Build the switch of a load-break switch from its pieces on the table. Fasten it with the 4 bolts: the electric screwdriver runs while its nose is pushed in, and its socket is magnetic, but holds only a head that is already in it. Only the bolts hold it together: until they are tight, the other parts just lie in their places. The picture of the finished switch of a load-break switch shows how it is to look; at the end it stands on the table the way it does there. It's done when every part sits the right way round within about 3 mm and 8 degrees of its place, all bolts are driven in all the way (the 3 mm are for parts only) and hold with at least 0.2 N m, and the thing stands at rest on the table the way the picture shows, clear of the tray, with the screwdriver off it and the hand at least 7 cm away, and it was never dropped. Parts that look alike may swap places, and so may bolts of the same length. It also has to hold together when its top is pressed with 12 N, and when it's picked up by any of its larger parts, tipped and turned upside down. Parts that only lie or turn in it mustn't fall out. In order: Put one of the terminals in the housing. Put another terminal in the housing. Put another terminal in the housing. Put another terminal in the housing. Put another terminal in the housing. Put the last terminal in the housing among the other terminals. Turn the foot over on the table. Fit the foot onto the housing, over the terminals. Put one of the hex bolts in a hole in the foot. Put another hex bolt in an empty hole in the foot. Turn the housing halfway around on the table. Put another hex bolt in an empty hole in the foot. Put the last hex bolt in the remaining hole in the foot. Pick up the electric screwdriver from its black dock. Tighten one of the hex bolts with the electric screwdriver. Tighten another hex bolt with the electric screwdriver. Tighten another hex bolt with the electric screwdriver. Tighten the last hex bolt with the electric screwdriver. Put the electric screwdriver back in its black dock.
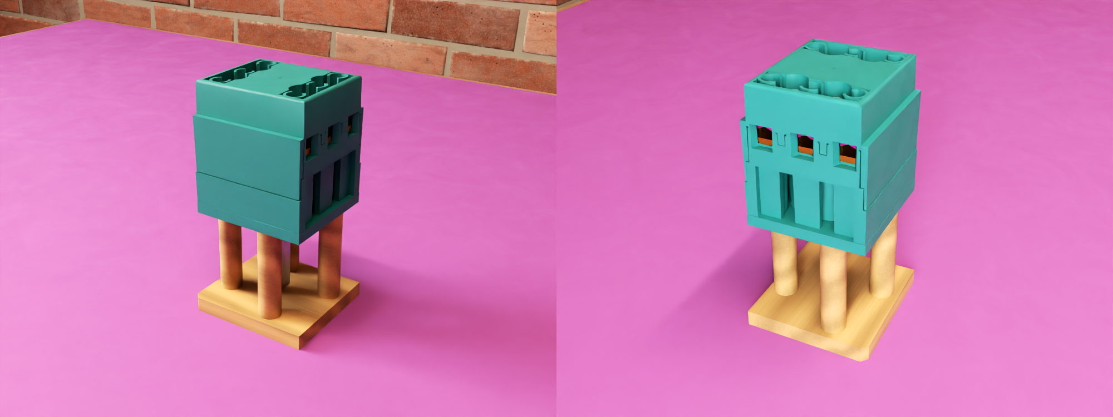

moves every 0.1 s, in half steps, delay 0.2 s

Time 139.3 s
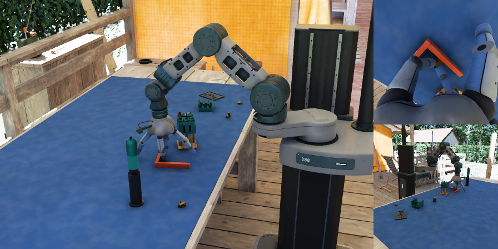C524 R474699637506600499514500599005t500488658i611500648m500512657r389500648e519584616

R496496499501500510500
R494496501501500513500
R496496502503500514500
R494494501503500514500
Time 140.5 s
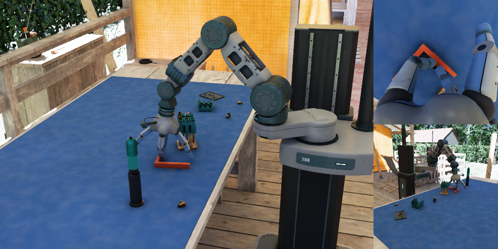C524 R472697637485599502514500599005t500488658i611500648m500512657r389500648e525579615

R513508499498500482500
R510512499
R506514499
R503510499
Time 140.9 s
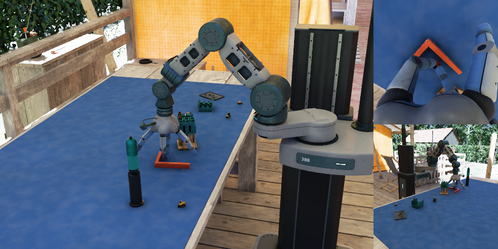C524 R475697637498600500514500599005t500488658i611500648m500512657r389500648e523581615

R500504500
hold
hold
hold
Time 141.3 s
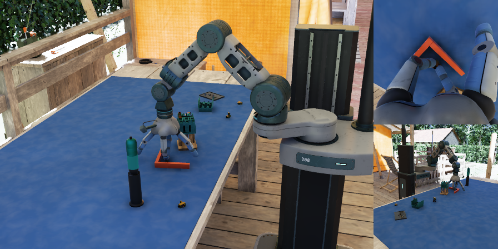C524 R476699637500600500514500599005t500488658i611500648m500512657r389500648e522582616

Rt500502499m500496498
Rt500501500m500499500
Rt500499500m500501500
Rt500497500m500503500
Rt500495500m500505500
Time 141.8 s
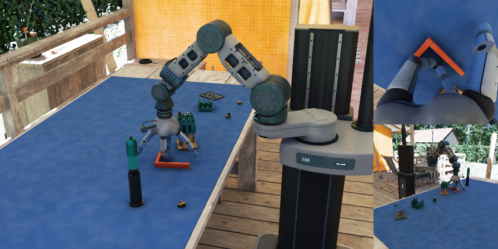C524 R476699637500600500514500599006t500487658i611500648m500513658r389500648e522582616

Rt500490500i506500496m500510500r494500496
Rt500492500i509500493m500508500r492500495
Rt500495500i510500492m500505500r492500494
Ri507500494r492500494
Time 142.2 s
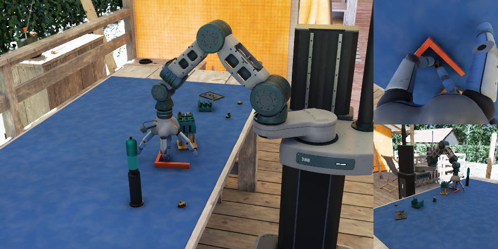C524 R476699637500600500514500599020t500480658i614500646m500520658r387500646e521582616

Ri505500496
Rr496500496
hold
hold
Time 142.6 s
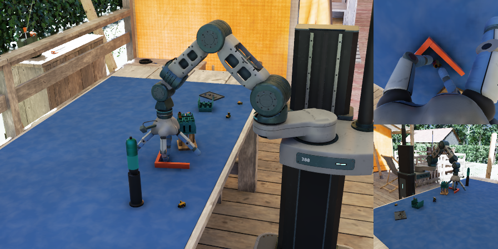C524 R476699637500600500514500599026t500477658i623500639m500523658r377500639e521582616

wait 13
R500502500
R499504502500502500500
R497502501
hold
hold
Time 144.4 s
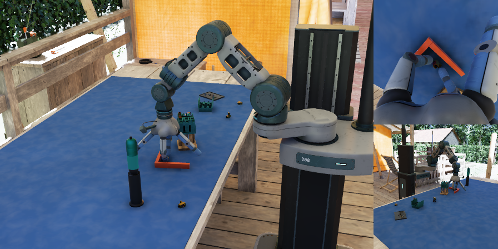C524 R476700637500600500514500599026t500477658i624500638m500523658r376500638e521582616

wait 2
Rt500506500m500494500
hold
Rt500506500m500494500
Rt500506500m500494500
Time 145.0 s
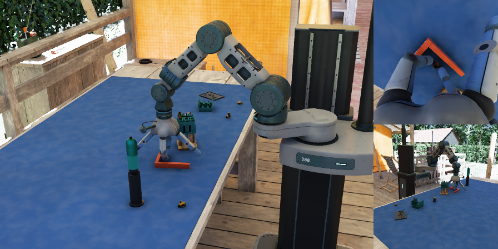C524 R476700637500600500515500599021t500480658i624500638m500520658r376500638e521582616

Rt500506500m500494500
Rt500506500m500494500
Rt500501499
Rt500504498i499500501m500494497r501500501
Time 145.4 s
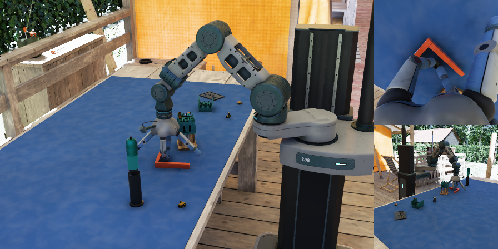C524 R476700637500600500514500599008t500487658i624500638m500514658r376500638e521582616

Ri497500503m500494496r503500503
Rt500506498i495500504m500493496r505500504
Rt500505498i495500504m500494497r505500504
Ri496500503r504500503
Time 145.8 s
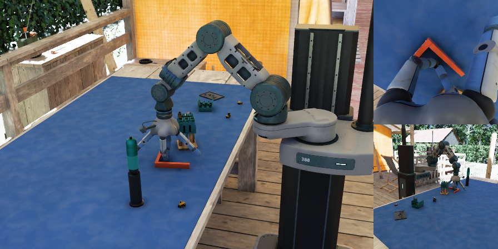C524 R476700637500600500514500599005t500488658i622500640m500512658r378500640e521582616

Ri494500505r506500505
Ri494500505r506500505
hold
Ri499500500r501500500
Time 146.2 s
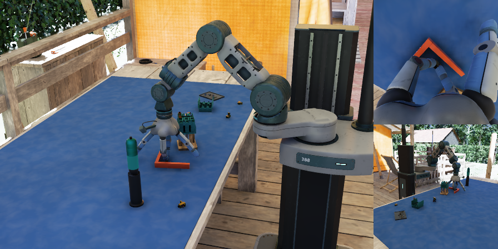C524 R476700637500600500514500599005t500488658i616500645m500512658r384500645e521582616

Ri502500498r497500498
R502496501i501500499r498500498
R502486501i498500501r501500501
R500470500r501500501
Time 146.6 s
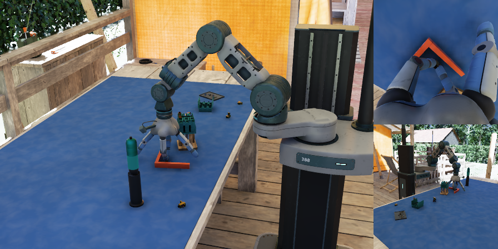C524 R476700637500600500515500599005t500488658i614500646m500512658r385500646e521582616

R501452498r502500501
R501434498r498500499
R498416499
R496404502r501500500
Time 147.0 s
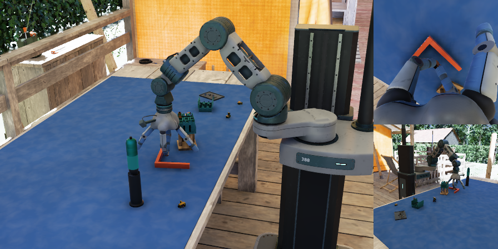C524 R476692637499600500515500599005t500488658i611500648m500512658r387500647e524579615

R498396503r499500499
R503396509499498497500
R512408522499496497500r502500502
R525430541499492497500
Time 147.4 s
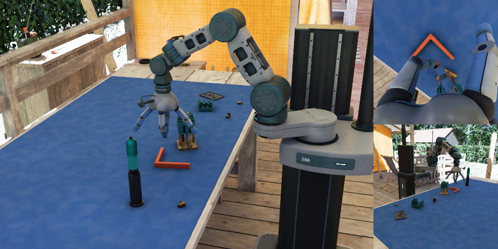C524 R476672637499600500514500599005t500488658i611500648m500512658r386500646e532572611

R540458566500488500500r502500501
R553482582500486500500r498500498
R559494588498486499500r496500497
R559498588499484497500
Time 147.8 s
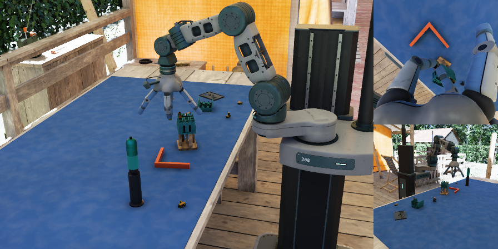C524 R482660647499600500508500600005t500488658i611500648m500512658r387500647e539568612

R557498587501484498500e524494547
R553500579500486500500
R546500567500488500500
R535498552500490500500
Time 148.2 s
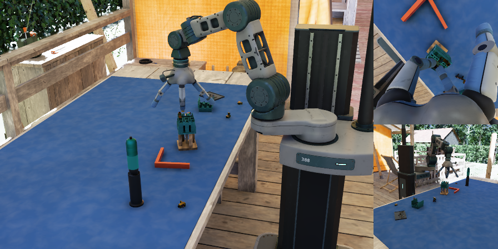C524 R494659665500600500496500600005t500488658i611500648m500512658r384500645e544566621

R526498537501494498500
R517498526501496498500
R507500512
hold
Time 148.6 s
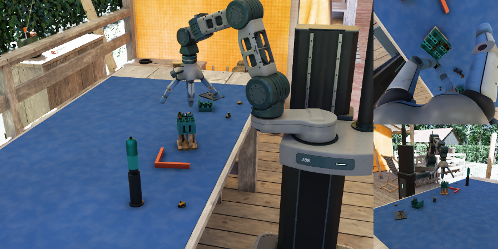C524 R501659675500600500490500599005t500488658i611500648m500512658r384500645e547566627

R500500500
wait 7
Rm500493497
hold
hold
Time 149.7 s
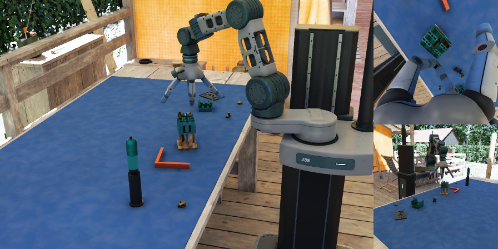C524 R501659676500600500489500599005t500488658i611500648m500512658r384500645e547566628

hold
hold
R501500498499500502500
R498502484501500513500
R498506467504502527500
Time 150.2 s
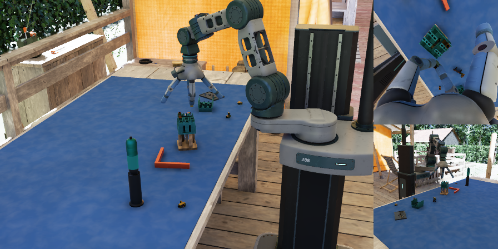C524 R501659676500600500489500599005t500488658i611500648m500512658r384500645e547566628

R495508446506502538500
R492510437506502548500
R492512444504502544500
R496514456504500534500
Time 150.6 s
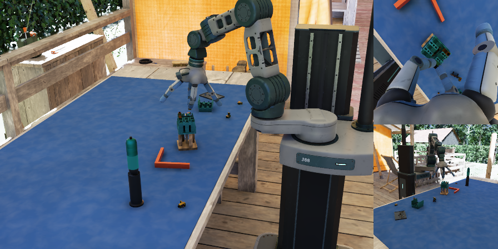C524 R500660669480598503491495599005t500488658i611500648m500512658r383500645e553563621

R497520476501500520500
R498524489
R499520497
hold
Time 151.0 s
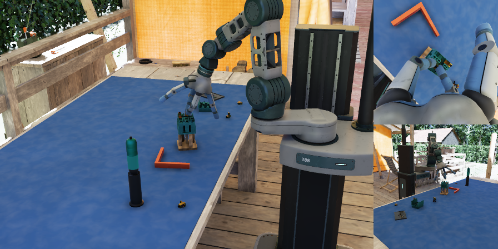C524 R498664661460592506493491599005t500488658i611500648m500512658r383500645e560561613

hold
hold
hold
hold
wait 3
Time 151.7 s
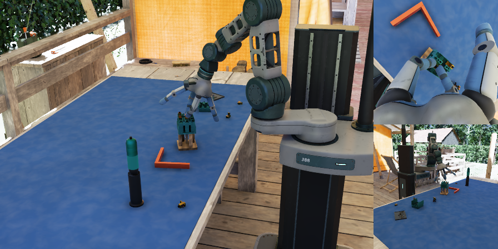C524 R498666661460592505493491599005t500488658i611500648m500512658r383500645e559561615

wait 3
R499502502
R498504503
R498506503
R499506502
R502504501
R503502502
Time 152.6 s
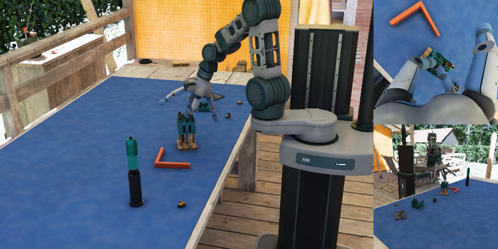C524 R498667661460592505493491599005t500488658i611500648m500512658r383500645e559562616

R506500502
hold
R503500499501500491500
R496500499503500478500
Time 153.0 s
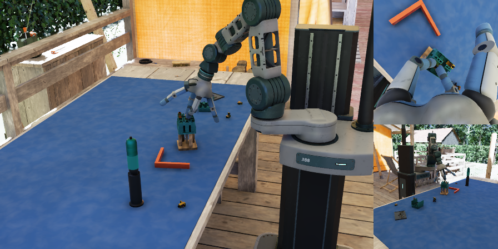C524 R498667662460592505493491599005t500488658i611500648m500512658r383500645e559562616

R489498498504500469500
R489498498504500466500
R489500498504500469500
R489502498504500469500
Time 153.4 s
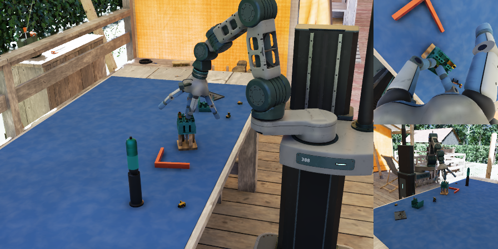C524 R498667662475597507491491599005t500488658i611500648m500512658r383500645e556562615

R489502498502500475500
R493502500502500482500
R497504501499500490500m500493496
R498506499495500497500
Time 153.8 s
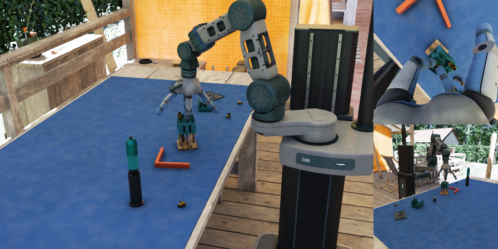C524 R496668661495599509490491599005t500488658i611500648m500512658r383500645e548564616

R498506503489500498500
R501504506484500499500t500504499
R501502503486500500500m500493497
R501500503
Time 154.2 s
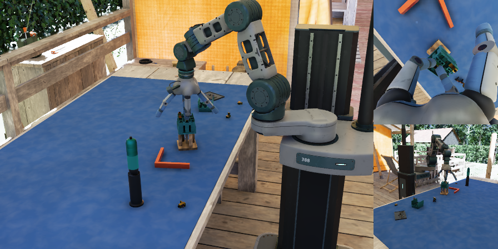C524 R496669661498600504489496599004t500488658i611500648m500512658r383500645e545566619

Rt500504498
hold
hold
Rt500503498m500494497
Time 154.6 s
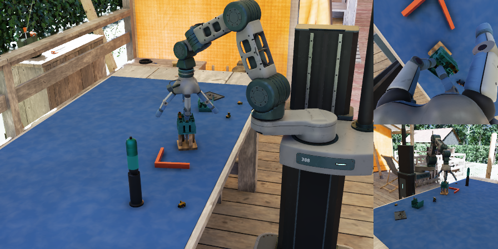C524 R496669662498600499489501599004t500489658i611500648m500512658r383500645e544567622

Rt500501499m500497499
Rt500499500m500501500
Rt500497500m500503500
Rt500495500m500505500
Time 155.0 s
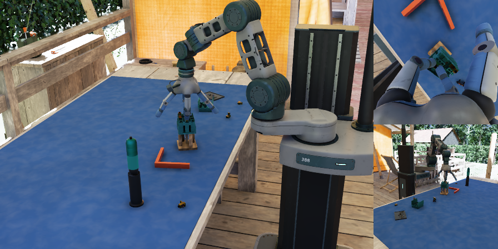C524 R496669662498600499489501599005t500488658i611500648m500513658r383500645e544567622

Rt500493499i505500496m500507499r497500497
Rt500495499i509500494m500504499r495500496
Rt500498500i508500494r494500495
Ri507500494r495500496
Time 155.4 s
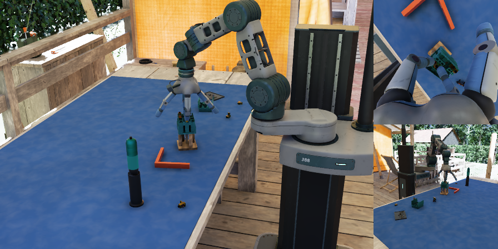C524 R496669662498600499489501599017t500482658i614500646m500518658r382500644e544567622

R499500504501500498500t500501500i505500496
R499500509502500497500r498500498
R499500512
R499500512
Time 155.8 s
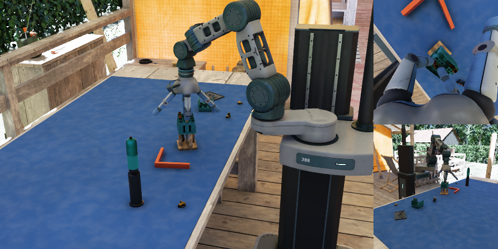C524 R496669662499600500489500599018t500481658i622500640m500519657r377500639e544567622

R499500512
R498500511
hold
R499500502501500498500
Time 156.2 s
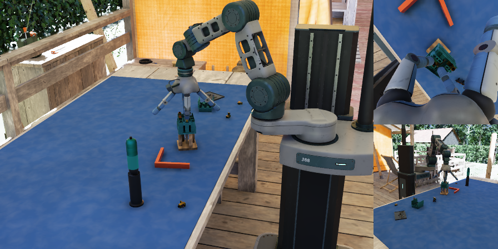C524 R496669665499600500489500599018t500481658i623500639m500519657r376500638e543567624

R501498498
R501496496
R500490493
R500486493
